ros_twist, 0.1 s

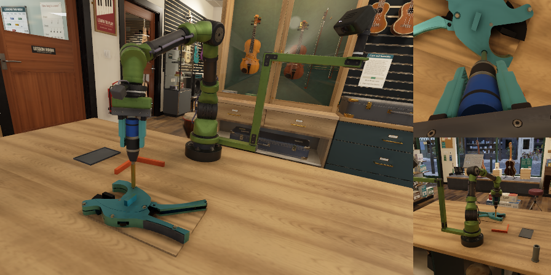R 420 -49 177, 12 7 -99, 50 -87 0, 37. Camera 854 318 388, -89 -32 -31, -37 93 9

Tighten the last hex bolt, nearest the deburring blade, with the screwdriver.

twist: {linear: {x: 0.000, y: 0.000, z: 0.000}, angular: {x: 0.00, y: 0.00, z: 0.00}}
gripper: {position: 0.001}
